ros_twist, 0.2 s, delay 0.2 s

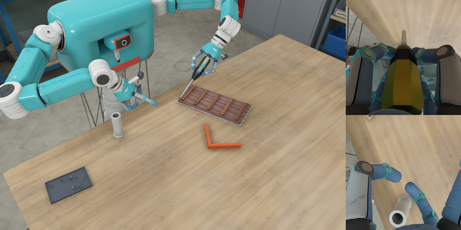R 422 -119 180, 10 57 -82, 33 -79 -51, 12, tips 0 -13 111, 96 0 108, 0 13 111, -93 0 111. L 445 176 199, -11 -63 -77, 80 40 -45, 26, tips 0 21 120, 21 0 121, 0 -18 120, -19 0 120. Base. Camera 1157 -585 903, -55 48 -68, 66 75 0

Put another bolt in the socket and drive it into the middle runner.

right_twist: {linear: {x: 0.027, y: -0.151, z: 0.003}, angular: {x: -0.15, y: 0.78, z: -1.35}}
right_gripper: {position: 0.012}
right_thumb: {thumb_x: 0.000, thumb_y: 0.000, thumb_z: 0.000}
right_index: {index_x: 0.000, index_y: 0.000, index_z: 0.000}
right_middle: {middle_x: 0.000, middle_y: 0.000, middle_z: 0.000}
right_ring: {ring_x: 0.000, ring_y: 0.000, ring_z: 0.000}
left_twist: {linear: {x: 0.035, y: 0.013, z: 0.013}, angular: {x: 0.42, y: -0.25, z: -0.26}}
left_gripper: {position: 0.012}
left_thumb: {thumb_x: 0.000, thumb_y: 0.000, thumb_z: 0.000}
left_index: {index_x: 0.000, index_y: 0.000, index_z: 0.000}
left_middle: {middle_x: 0.000, middle_y: 0.000, middle_z: 0.000}
left_ring: {ring_x: 0.000, ring_y: 0.000, ring_z: 0.000}
cmd_vel: {linear: {x: 0.000, y: 0.000}, angular: {z: 0.00}}
